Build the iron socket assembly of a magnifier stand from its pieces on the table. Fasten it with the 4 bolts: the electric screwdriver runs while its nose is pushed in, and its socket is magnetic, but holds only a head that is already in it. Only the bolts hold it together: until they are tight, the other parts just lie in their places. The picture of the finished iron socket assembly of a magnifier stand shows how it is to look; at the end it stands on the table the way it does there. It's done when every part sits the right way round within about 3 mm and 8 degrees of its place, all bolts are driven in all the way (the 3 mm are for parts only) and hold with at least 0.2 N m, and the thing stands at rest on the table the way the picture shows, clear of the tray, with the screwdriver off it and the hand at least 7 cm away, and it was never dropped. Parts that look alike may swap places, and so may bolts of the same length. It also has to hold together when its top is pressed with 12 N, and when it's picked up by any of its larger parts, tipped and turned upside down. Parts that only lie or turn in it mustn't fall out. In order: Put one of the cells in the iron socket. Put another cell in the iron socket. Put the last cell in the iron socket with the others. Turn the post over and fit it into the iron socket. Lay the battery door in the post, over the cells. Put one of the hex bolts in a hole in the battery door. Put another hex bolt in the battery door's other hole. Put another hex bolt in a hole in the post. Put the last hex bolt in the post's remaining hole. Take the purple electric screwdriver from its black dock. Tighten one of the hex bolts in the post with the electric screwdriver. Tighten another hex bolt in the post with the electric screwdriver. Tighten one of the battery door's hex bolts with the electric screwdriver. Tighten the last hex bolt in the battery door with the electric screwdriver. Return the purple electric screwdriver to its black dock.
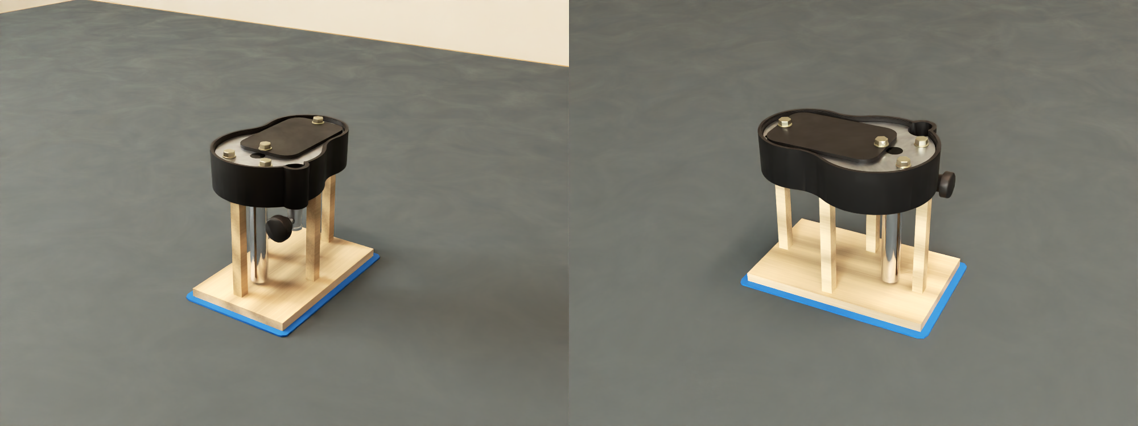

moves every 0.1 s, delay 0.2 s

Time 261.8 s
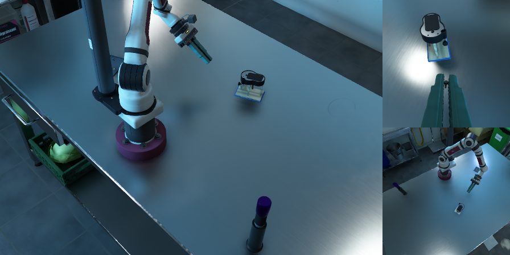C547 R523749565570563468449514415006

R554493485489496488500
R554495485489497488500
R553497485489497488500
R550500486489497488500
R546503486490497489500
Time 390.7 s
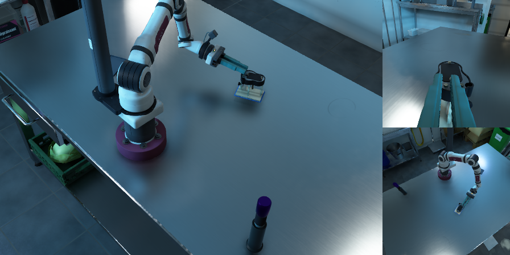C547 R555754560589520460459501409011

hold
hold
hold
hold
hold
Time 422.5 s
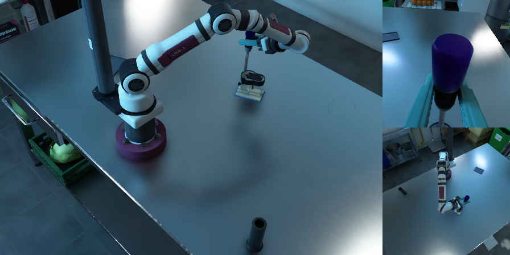C547 R550724565442546567576501565029

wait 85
R499504500
hold
hold
hold
hold
hold
hold
hold
hold
hold
hold
hold
hold
hold
hold
hold
hold
hold
hold
R500505500
hold
hold
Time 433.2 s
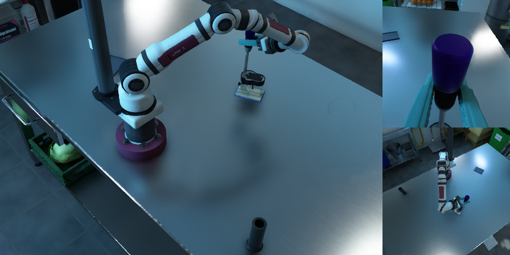C547 R550724565442546567576501565029

R499506500
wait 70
R499502501
R499498501499500499500
R499497500
R500499500500500499500
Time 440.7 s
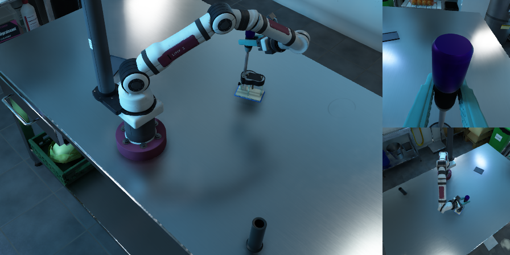C547 R550724565442546567576501565029

R500500500
hold
hold
hold
hold
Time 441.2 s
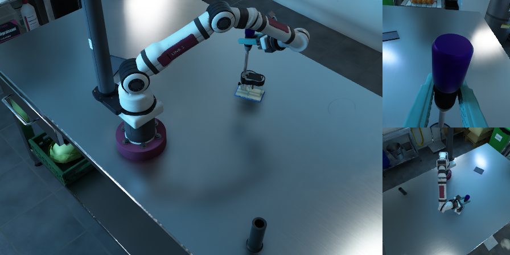C547 R550723566442547567576500565029

R501500501
R501499501
hold
R500499501
R499500501
hold
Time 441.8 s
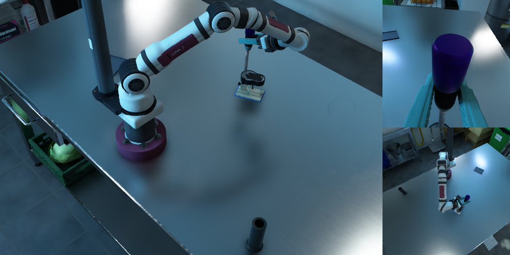C547 R550723566442547567576500565029

R499500500
R499500499
R499500499
hold
R500500499
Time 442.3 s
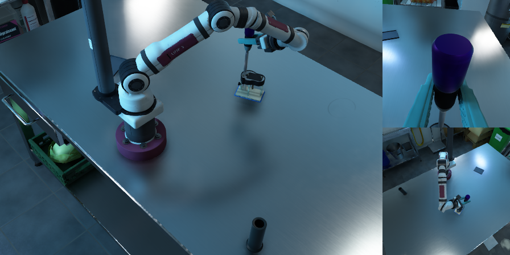C547 R549723566443547567576500565029

hold
R501500499
R501500499
R501500499
R501500499
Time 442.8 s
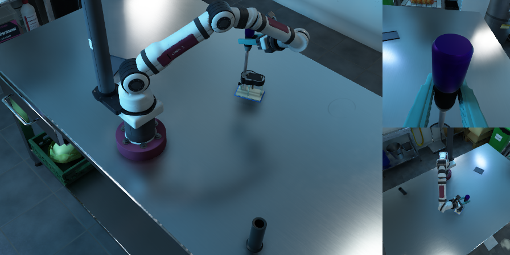C547 R549723565442547567576500565029

hold
R502500500
R502500501
hold
R500500501
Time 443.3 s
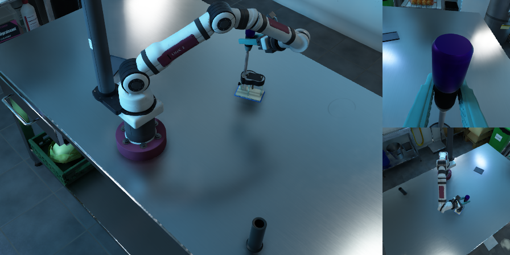C547 R550723565442546567576501565029

R500500501
R499500501
R498501499
hold
hold
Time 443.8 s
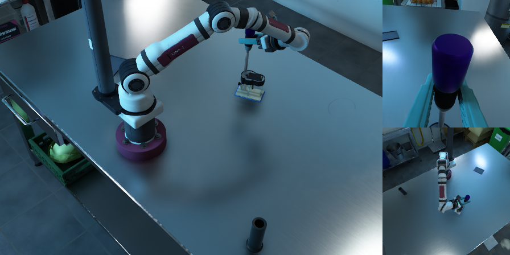C547 R550723566442547567576500565029

hold
hold
R500500500
hold
R500500499
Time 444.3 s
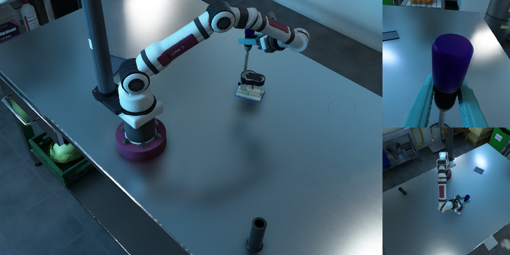C547 R550723566442547567576500565029

R500500499500500500500
hold
hold
hold
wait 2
R500501499
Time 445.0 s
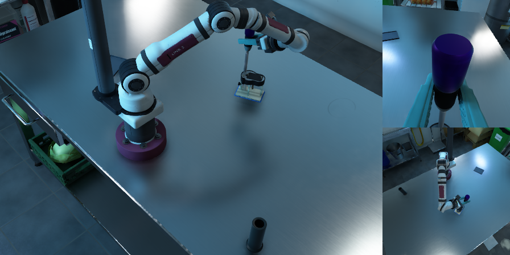C547 R550723565442546567576500565029

R500503499
R500504500
R500504500
R500504500
hold
R500503500
R499504500
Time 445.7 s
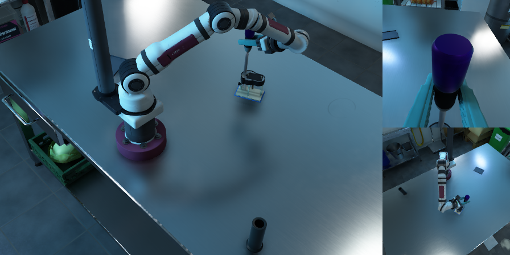C547 R550724565443546567576499565029

R499504500
hold
R499504500
hold
R499504500
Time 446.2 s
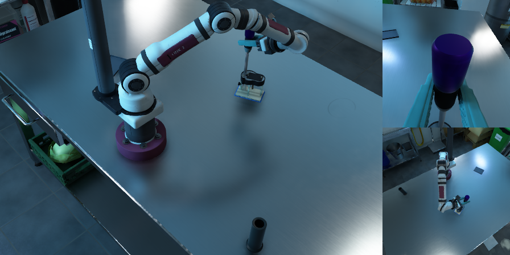C547 R550725565443547567576499565029

hold
hold
R499505500
hold
hold
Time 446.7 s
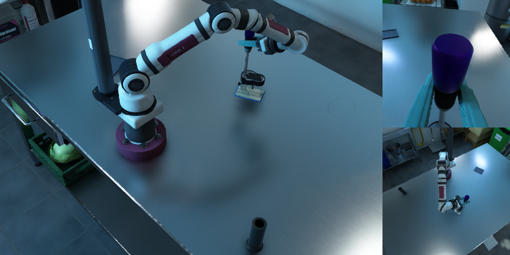C547 R550725565443547567576499565029

hold
hold
hold
hold
hold
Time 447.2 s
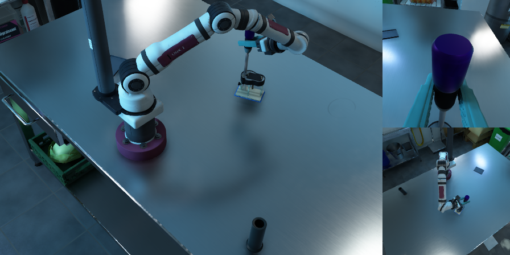C547 R550725565443547567576499565029

R499505500
hold
hold
hold
hold
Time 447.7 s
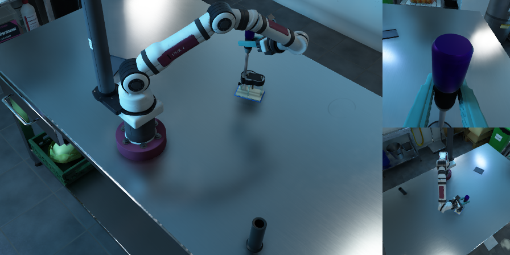C547 R550725565443547567576499565029

hold
hold
hold
R499505500
hold
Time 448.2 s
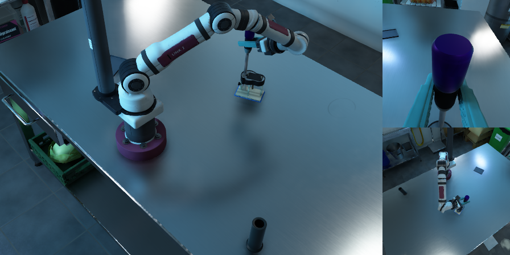C547 R550726565443547567576499565029

hold
hold
hold
hold
hold
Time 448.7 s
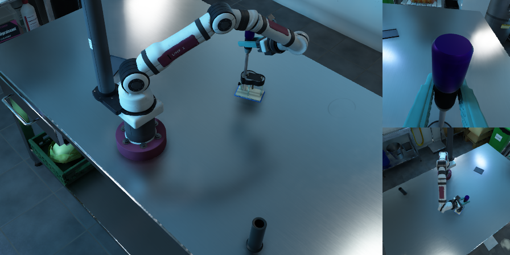C547 R550726565443547567576499565029

hold
hold
hold
hold
hold
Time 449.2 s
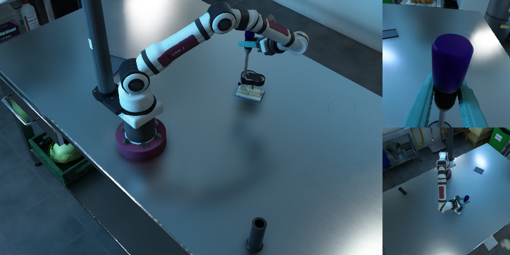C547 R550726565443546567576499565029

hold
hold
hold
hold
hold
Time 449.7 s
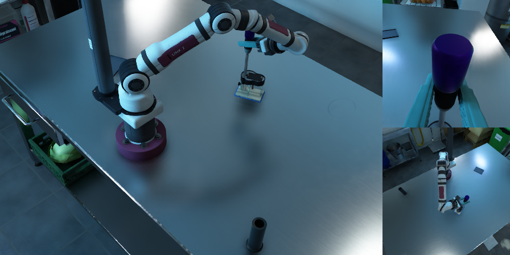C547 R550726565443546567576499565029

hold
hold
hold
hold
hold
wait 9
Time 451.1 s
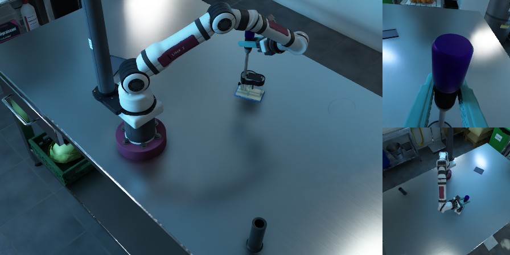C547 R550726565443546567576499565029

hold
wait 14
R499504500
R499501500500498500500
R499498499500497500500
R500497500500497500500
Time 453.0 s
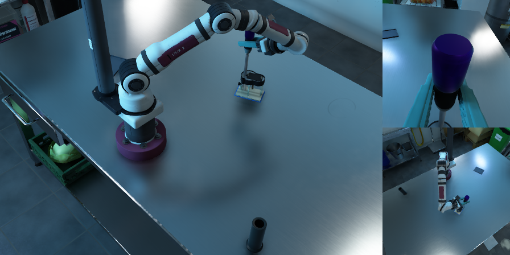C547 R550726565443546567576499565029

R500500500
hold
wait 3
R500500500
R500498500500498500500
R500495499500497500500
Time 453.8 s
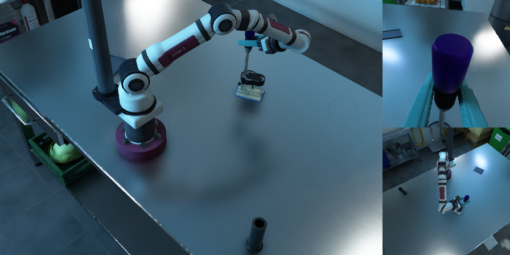C547 R550725565440546565574500568029

R500493499500498500500
R500495500500499500500
hold
hold
hold
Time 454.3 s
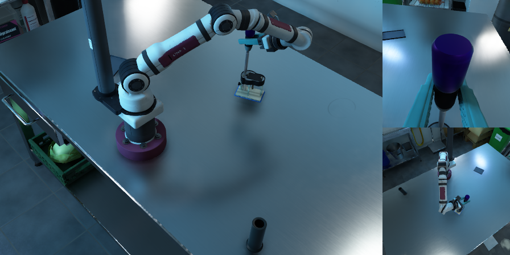C547 R549723565438547563571500570029

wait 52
R499497497500501500500
R498494494500503500500
R497495491499504500500
R496498489499504500500
R497500491499503500500
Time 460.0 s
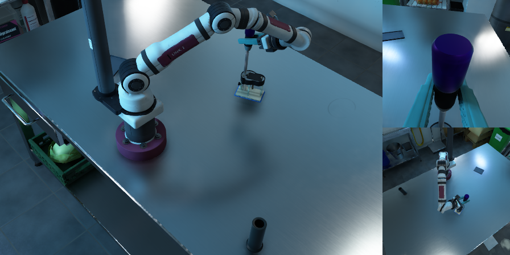C547 R549721563440547565573499568029

hold
R500499499500500500500
hold
hold
hold
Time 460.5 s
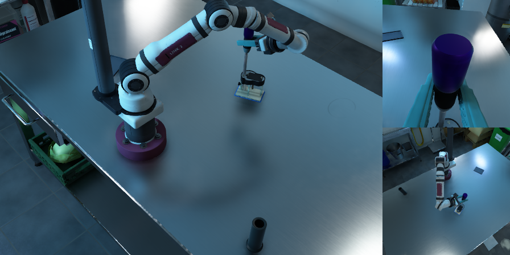C547 R548721560443547567576500565029

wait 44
R500501500
R499504499
R498506499
R499504499
hold
hold
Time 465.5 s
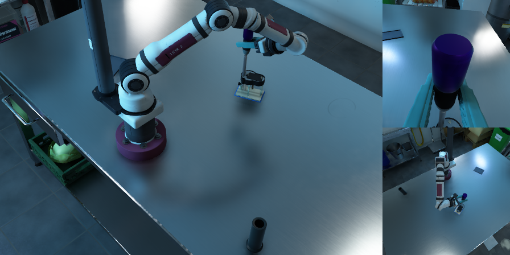C547 R548723560443547567576500565029

hold
hold
R500501500
R500503500
R500504500
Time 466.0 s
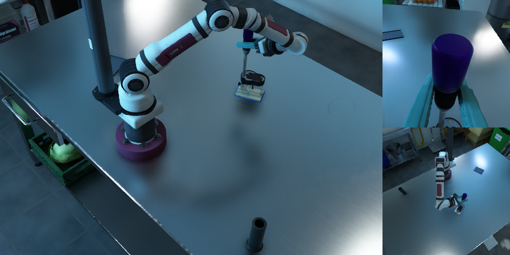C547 R548723560443547567576500565029

hold
R500503500
R500503500
R500503500
R500503500
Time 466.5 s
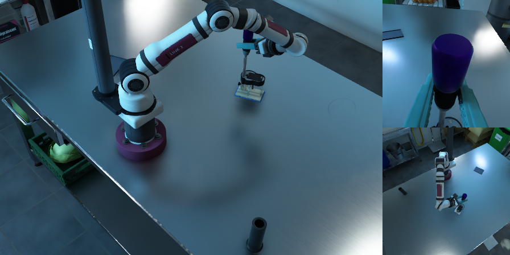C547 R548724560442547567576500565029

R500504500
hold
hold
R499504500
hold
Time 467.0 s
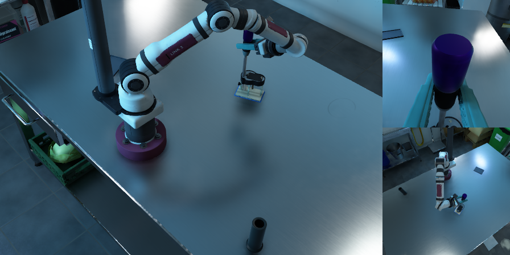C547 R548725560442547567576500565029

R500504500
R500504500
hold
R499505500
hold
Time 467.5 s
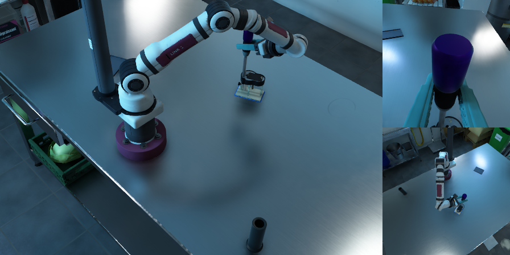C547 R548725560442547567576500565029

hold
hold
hold
R500505500
hold
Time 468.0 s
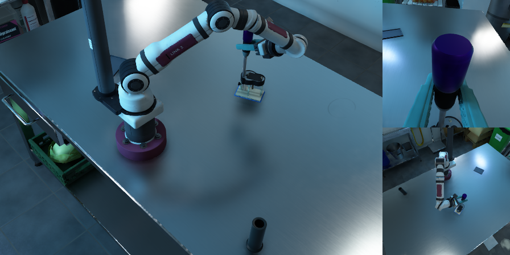C547 R548725560443547567576500565029

hold
hold
hold
R499505500
hold
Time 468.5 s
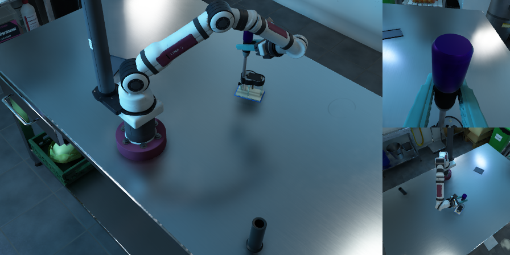C547 R548725560443547567576500565029

hold
hold
R500505500
hold
hold
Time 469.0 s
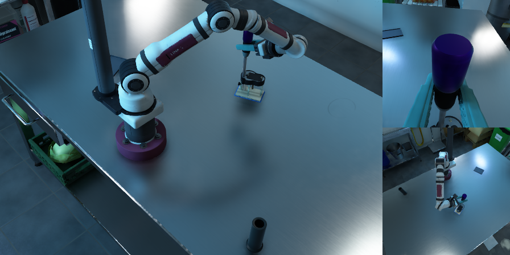C547 R548726560443547567576500565029

hold
hold
hold
hold
hold
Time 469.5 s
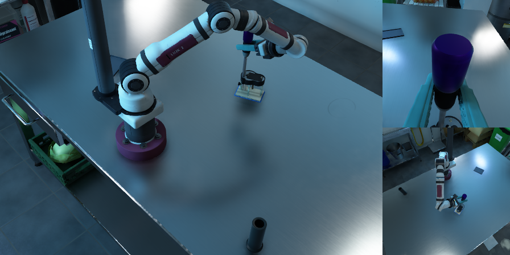C547 R548726560442547567576500565029

R499505500
hold
R499504500
R500501500500498500500
R500498500500497500500
R500498500500497500500
hold
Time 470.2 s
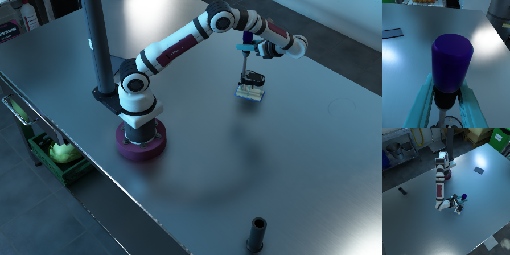C547 R548725560442547567575500566029

R500500500
hold
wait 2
R500498500500499500500
R499495499500497500500
R499493499500497500500
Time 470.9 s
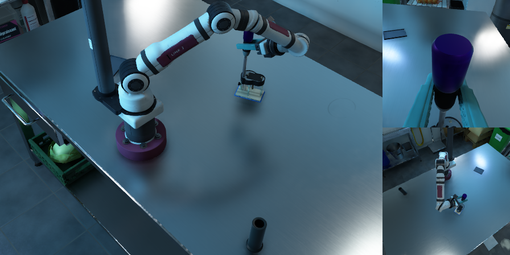C547 R548725560440547565574500568029

hold
hold
hold
R501499500
hold
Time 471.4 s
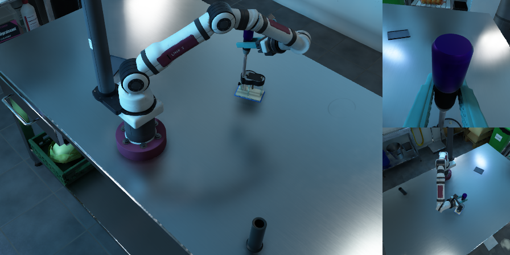C547 R547723560438547563571500570029

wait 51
R503497502500501500500
R507493503500503500500
R510494505500504500500
R512498506500505499500
R508500505500504499500
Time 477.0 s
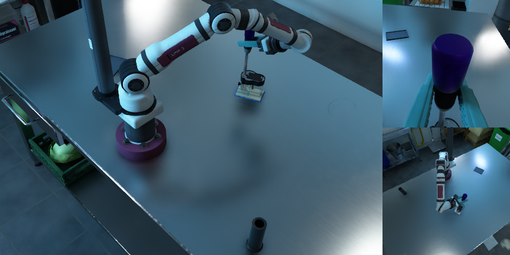C547 R549722560439547564573501569029

hold
R501499500500501500500
hold
hold
hold
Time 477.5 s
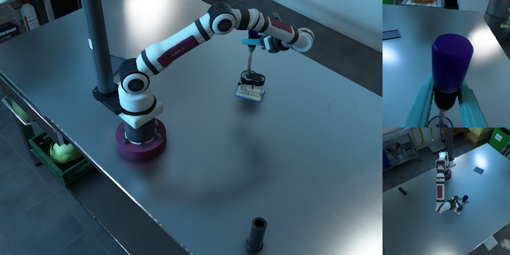C547 R552721562443547567576500565029

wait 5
R500501500
R499504499
R499505499
hold
hold
hold
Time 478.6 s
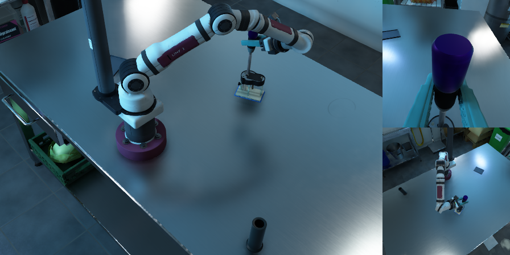C547 R552722562443547567576500565029

hold
hold
R501500499
R502500498
R502499498
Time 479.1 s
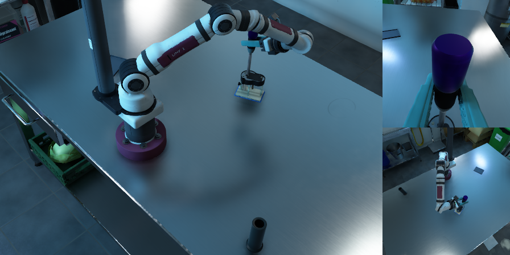C547 R552723562443547567576500565029

R501500498
hold
hold
hold
hold
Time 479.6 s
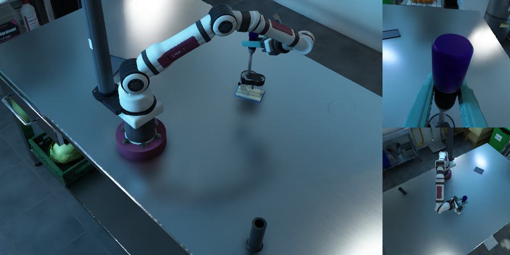C547 R553723561443547567576500565029

hold
R499500501
R499500501500500500500
hold
R500500500
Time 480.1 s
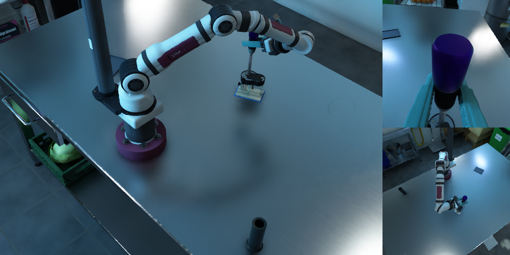C547 R553723561443547567576500565029

hold
hold
R500501500
R500503500
R500505499
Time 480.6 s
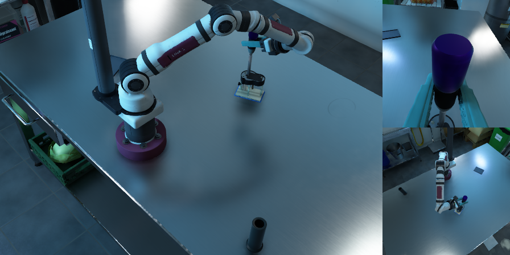C547 R552723562443547567576500565029

R500506499
hold
hold
R500504499
R500505499
